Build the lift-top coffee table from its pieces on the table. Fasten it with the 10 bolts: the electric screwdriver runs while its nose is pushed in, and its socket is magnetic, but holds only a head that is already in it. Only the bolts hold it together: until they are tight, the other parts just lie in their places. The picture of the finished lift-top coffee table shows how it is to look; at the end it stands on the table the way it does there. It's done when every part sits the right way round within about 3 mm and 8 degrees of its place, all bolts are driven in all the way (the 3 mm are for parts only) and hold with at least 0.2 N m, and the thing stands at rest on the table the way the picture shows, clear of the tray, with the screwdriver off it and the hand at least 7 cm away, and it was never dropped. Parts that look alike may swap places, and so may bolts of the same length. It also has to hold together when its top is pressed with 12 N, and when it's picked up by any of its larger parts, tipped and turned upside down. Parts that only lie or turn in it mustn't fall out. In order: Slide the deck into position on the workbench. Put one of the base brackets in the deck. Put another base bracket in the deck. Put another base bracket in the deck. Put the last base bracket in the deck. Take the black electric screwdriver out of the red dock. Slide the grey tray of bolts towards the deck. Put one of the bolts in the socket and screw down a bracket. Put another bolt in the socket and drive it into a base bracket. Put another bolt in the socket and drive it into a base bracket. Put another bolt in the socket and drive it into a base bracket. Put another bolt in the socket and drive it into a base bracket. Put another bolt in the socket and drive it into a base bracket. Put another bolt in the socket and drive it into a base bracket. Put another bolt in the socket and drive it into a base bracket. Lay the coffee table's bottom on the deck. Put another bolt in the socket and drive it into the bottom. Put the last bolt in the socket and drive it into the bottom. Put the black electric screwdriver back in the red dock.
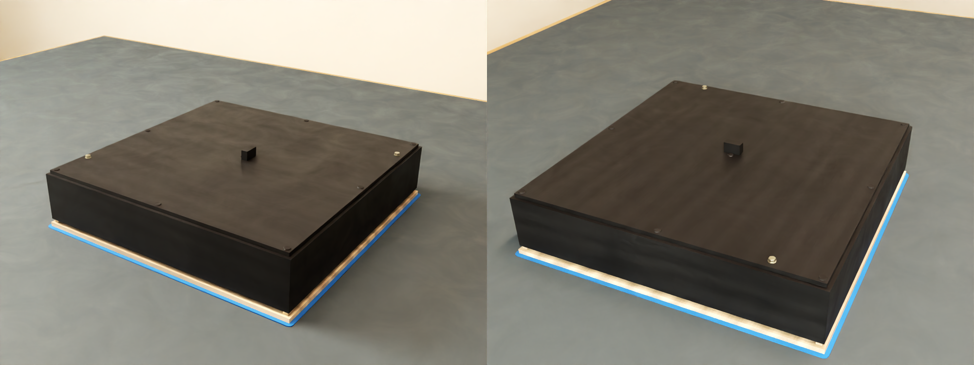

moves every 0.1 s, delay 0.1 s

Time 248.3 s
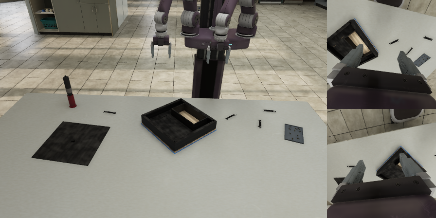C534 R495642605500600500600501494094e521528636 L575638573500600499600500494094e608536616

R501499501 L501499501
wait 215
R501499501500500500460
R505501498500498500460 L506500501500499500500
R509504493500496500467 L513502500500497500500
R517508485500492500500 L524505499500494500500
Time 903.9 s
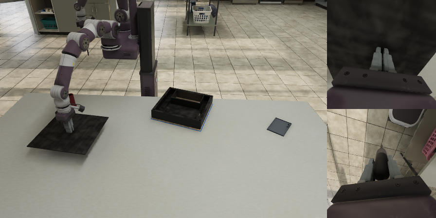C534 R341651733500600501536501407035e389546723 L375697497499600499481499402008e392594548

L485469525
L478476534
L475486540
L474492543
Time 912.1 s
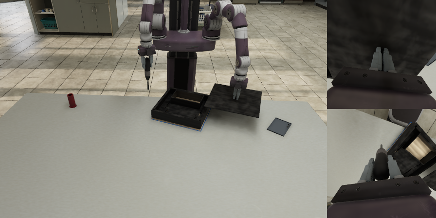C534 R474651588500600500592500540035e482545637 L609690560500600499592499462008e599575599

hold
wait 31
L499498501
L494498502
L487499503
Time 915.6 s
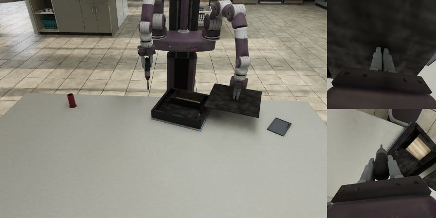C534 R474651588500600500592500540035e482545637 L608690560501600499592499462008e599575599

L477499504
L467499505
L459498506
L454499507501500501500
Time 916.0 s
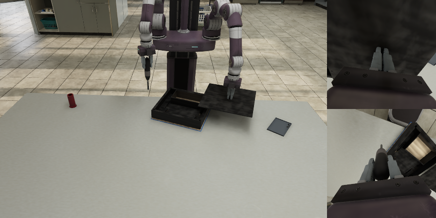C534 R474651588500600500592500540035e482546637 L598690562501600499593499462008e593574599

L455499507
L456500507
L455499506500501500500
L453499506
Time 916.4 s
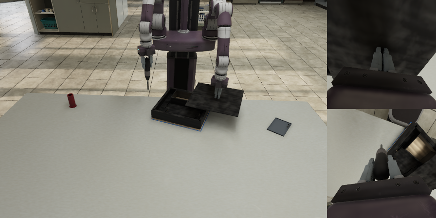C534 R474651588500600500592500540035e482546637 L579691564501600500593500462008e581573599

L452499507
L453500507500501501500
L454499506
L456499506
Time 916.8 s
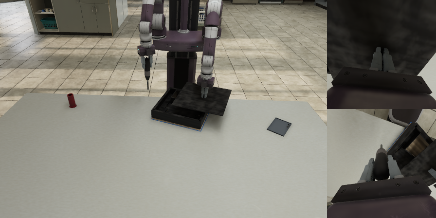C534 R474651588500600500592500540035e482545637 L557691567501600500592499461008e565574601

L454499505
L454499505499501501500
L460501505
L468504505499500502500
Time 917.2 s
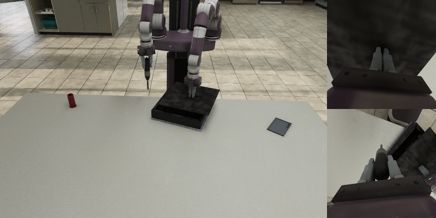C534 R474651588500600500592500540035e482545637 L539692569501600499592499460008e554576604

L480508503
L489512502
L496513501
L499512501500500500500
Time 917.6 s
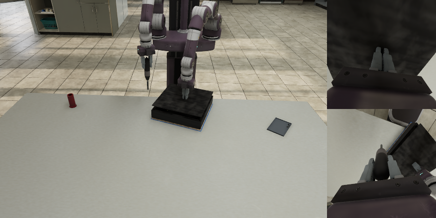C534 R474651588500600500592500540035e482546637 L533697570500600499592500461008e550580603

L501509501
L501505501
L501501501
hold
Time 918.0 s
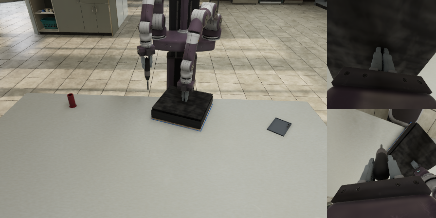C534 R474651588500600500592500540035e482545637 L533700569500600499592500461008e549583603

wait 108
L501499501
L501500501
L501502501
L501503502500499500500
L502503502
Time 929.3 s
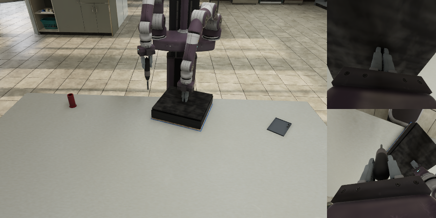C534 R474651588500600500592500540035e482546637 L533701570500600499592500461008e549584603

L502503502
L501502501
L500501501
L501501501
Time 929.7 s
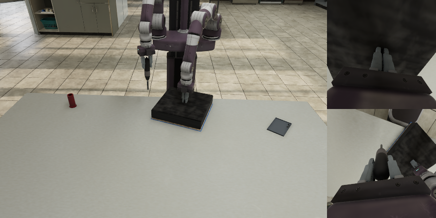C534 R474651588500600500592500540035e482545637 L533702570500600499592500461008e549585602

hold
L502501501
L502501502
L502501502500499500500
L501501503
L500501503
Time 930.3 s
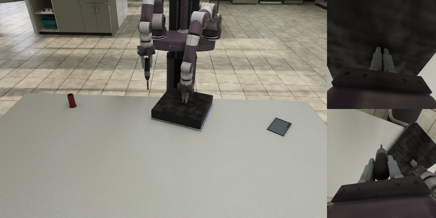C534 R473651588500600500592500540035e482546637 L533703570500600499592500462008e549586602

L500501502500500500500
L500501501500501500500
hold
L501501500
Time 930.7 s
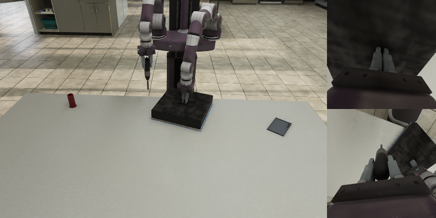C534 R474651588500600500592500540035e482546637 L533703570500600499592500461008e549586602

hold
L502501500500499500500
L502501501
L502501502500500500500
L501502502
hold
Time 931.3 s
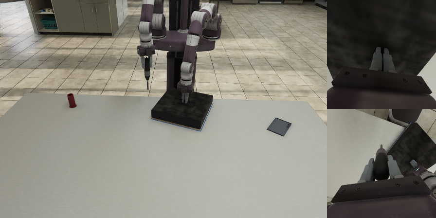C534 R474651588500600500592500540035e482546637 L533703570500600499592500461008e549586602

hold
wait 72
L501501501
L501501501500500500514
L501500501500500500510
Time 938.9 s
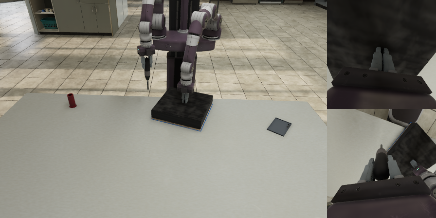C534 R474651588500600500592500540035e482546637 L533703570500600499592500461008e549586602

hold
hold
L501498502
L501493502
L500487501
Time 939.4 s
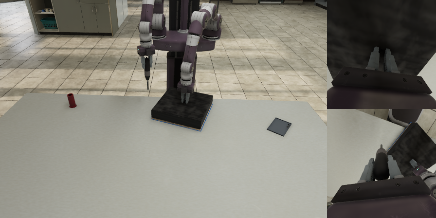C534 R474651588500600500592500540035e482546637 L533703570500600500592500461018e549585602

L501483501
L501480501
L501481501
L501484500
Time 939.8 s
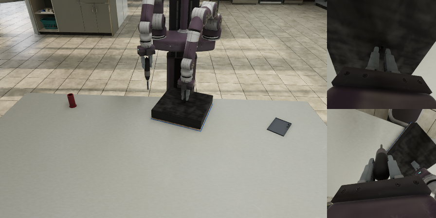C534 R474651588500600500592500540035e482546637 L533696570500600499592500461018e550580604

L501490501
hold
hold
hold
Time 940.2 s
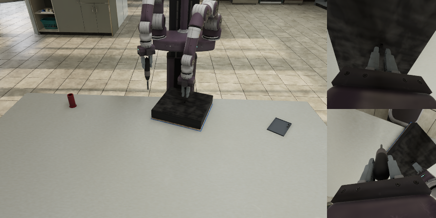C534 R474651588500600500592500540035e482546637 L533692570500600499592500461018e550577605

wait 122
R503498500500501500500 L502499500500499500490
R507500498499504498500 L507500499500497500500
R515502495498508496500 L515501498500493500500
R526505492497514494500 L528503496500486500500
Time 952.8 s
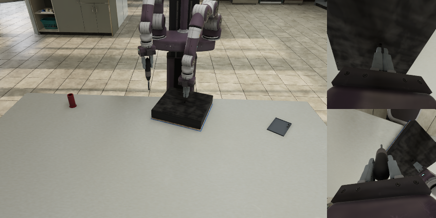C534 R476652587503600499594498534035e483546637 L536693569500600500594500466005e552577604

R536506489497520491500 L539503493500480500500
R545507487498524488500 L546504491500477500500
R550508486499527485500 L549503491500476500500
R550507488501527484500 L549503492500475500500
